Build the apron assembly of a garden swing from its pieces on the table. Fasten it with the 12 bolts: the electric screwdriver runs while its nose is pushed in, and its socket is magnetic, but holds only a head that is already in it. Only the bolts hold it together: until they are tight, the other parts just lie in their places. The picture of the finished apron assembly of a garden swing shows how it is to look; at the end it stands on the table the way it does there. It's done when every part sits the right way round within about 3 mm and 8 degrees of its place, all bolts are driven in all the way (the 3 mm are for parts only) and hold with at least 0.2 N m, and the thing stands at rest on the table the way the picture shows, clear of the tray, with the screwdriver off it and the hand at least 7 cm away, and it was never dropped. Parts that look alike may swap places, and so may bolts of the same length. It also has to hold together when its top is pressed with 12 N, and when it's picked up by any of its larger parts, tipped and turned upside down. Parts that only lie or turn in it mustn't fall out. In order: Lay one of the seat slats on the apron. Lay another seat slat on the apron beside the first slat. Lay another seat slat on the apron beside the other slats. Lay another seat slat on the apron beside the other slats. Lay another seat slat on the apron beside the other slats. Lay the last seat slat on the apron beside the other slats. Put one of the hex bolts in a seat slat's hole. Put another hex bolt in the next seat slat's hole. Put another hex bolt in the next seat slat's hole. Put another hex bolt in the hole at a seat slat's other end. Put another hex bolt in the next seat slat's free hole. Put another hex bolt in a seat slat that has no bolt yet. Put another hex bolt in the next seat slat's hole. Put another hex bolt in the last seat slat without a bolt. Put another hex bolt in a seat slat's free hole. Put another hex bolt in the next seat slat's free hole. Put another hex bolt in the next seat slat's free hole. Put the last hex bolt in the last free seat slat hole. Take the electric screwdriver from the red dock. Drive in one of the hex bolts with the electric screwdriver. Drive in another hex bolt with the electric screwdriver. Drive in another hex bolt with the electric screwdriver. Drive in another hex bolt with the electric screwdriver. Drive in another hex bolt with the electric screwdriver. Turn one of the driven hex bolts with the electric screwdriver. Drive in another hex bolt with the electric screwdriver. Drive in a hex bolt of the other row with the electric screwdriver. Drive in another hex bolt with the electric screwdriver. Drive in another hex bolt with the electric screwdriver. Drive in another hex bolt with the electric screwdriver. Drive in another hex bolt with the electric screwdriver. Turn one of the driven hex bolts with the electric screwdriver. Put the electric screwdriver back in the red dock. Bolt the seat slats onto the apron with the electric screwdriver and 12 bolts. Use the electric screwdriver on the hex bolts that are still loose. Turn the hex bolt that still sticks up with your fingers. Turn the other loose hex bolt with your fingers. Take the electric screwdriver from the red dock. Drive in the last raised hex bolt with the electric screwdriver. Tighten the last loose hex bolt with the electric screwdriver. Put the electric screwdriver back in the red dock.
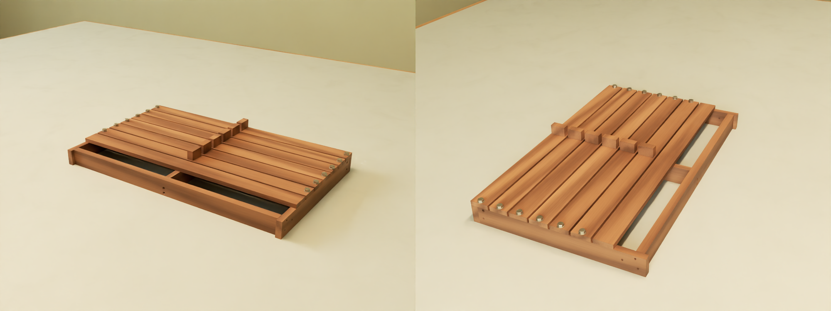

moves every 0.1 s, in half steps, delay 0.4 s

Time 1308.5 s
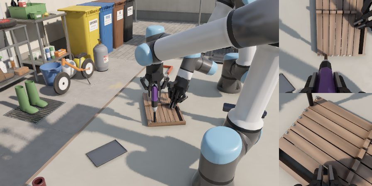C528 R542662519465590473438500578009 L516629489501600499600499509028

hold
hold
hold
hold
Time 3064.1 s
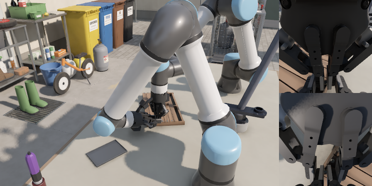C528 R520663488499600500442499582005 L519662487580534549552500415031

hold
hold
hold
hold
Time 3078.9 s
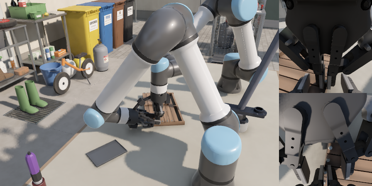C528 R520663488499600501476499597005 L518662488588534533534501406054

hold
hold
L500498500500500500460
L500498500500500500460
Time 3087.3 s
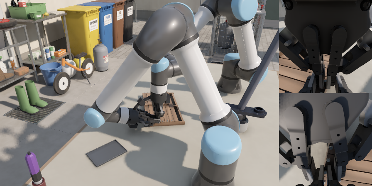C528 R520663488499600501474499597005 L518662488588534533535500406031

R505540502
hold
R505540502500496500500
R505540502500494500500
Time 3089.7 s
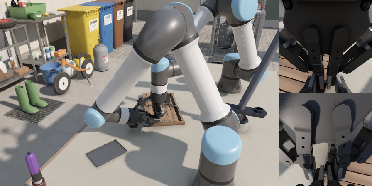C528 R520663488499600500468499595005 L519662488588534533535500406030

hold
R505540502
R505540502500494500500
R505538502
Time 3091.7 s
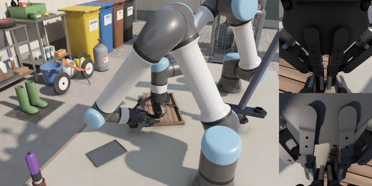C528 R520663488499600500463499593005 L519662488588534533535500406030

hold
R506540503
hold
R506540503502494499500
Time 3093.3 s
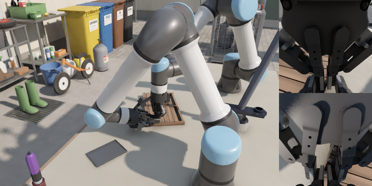C528 R520663488499600500460499592005 L519662488588534533535500406031

hold
hold
hold
hold
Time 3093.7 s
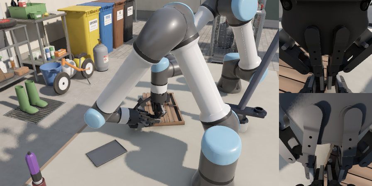C528 R520663488499600500459499591005 L519662488588534533535500406031

hold
hold
hold
hold
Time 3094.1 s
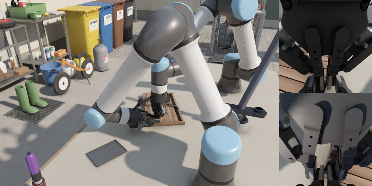C528 R520663488499600500459499591005 L519662488588534533535500406031

hold
hold
hold
hold
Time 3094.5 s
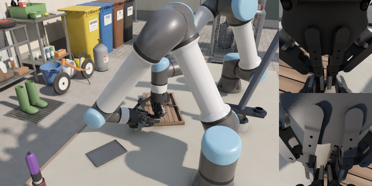C528 R520663488498600500458499591005 L519662488588534533535500406031

hold
hold
hold
hold
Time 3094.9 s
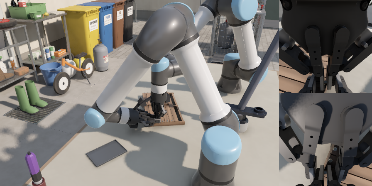C528 R520663488498600500458499591005 L519662488588534533535500406031

hold
hold
hold
hold
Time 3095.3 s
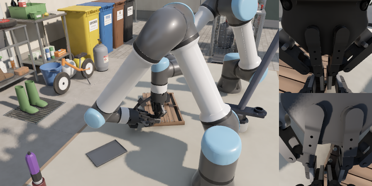C528 R520663488498600500458499591005 L519662488588534533535500406031

hold
hold
hold
hold
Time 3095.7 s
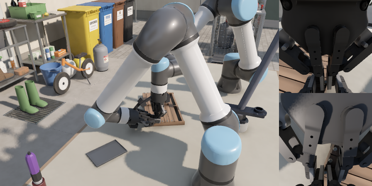C528 R520663488498600500458499591005 L519662488588534533535500406031

hold
hold
hold
hold
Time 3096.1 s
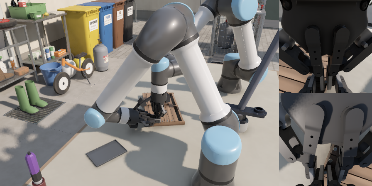C528 R520663488498600500458499591005 L519662488588534533535500406031

hold
hold
hold
R506540503501496497500
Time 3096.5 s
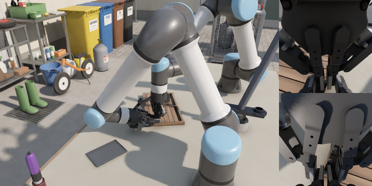C528 R520663488498600500458499591005 L519662488588534533535500406031

hold
hold
hold
hold
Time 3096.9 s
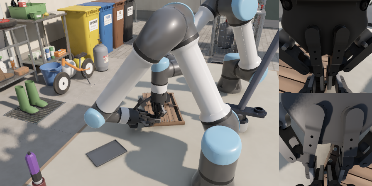C528 R520663488498600500458499591005 L519662488588534533535500406031

hold
hold
hold
hold
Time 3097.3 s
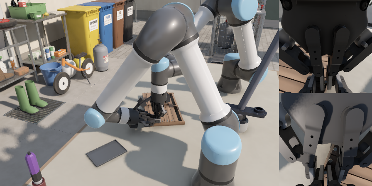C528 R520663488498600500458499591005 L519662488588534533535500406031

hold
hold
hold
hold
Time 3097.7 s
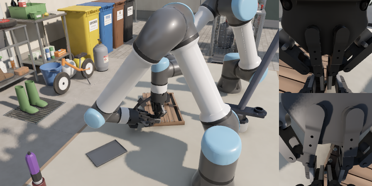C528 R520663488498600500458499591005 L519662488588534533535500406031

hold
hold
hold
hold
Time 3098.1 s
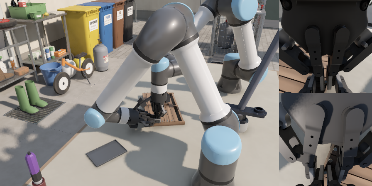C528 R520663488499600500458499591005 L519662488588534533535500406031

hold
hold
hold
hold
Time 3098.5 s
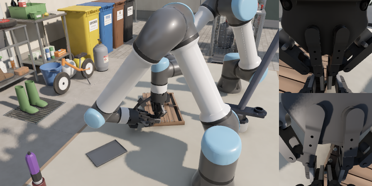C528 R520663488498600500458499591005 L519662488588534533535500406031

hold
hold
hold
hold
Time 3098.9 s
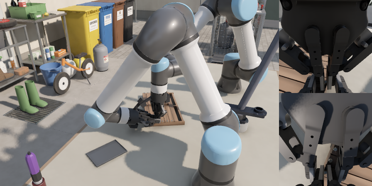C528 R520663488499600500458499591005 L519662488588534533535500406031

hold
hold
hold
hold
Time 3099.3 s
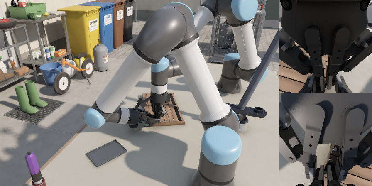C528 R520663488499600500458499591005 L519662488588534533535500406031

hold
hold
hold
hold
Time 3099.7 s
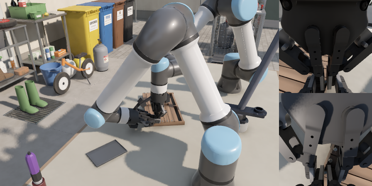C528 R520663488499600500458499591005 L519662488588534533535500406031

hold
hold
hold
hold
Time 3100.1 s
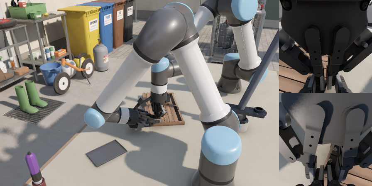C528 R520663488499600500458499591005 L519662488588534533535500406031

hold
hold
hold
hold
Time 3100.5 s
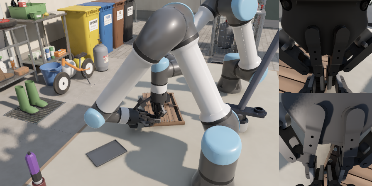C528 R520663488499600500458499591005 L519662488588534533535500406031

hold
hold
hold
hold
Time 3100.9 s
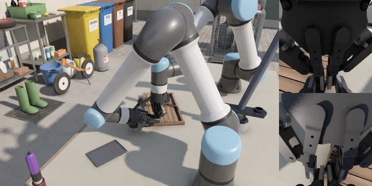C528 R520663488499600500458499591005 L519662488588534533535500406031

hold
hold
hold
hold
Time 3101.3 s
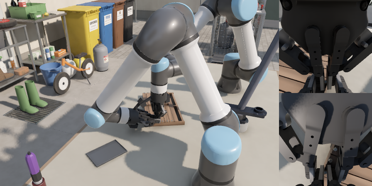C528 R520663488499600500458499591005 L519662488588534533535500406031

hold
hold
hold
hold
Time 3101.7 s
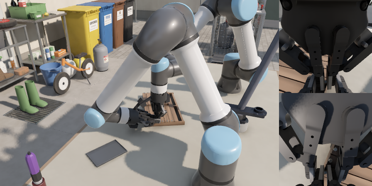C528 R520663488499600500458499591005 L519662488588534533535500406031

hold
hold
R506540503499500498500
R506540503499502498500
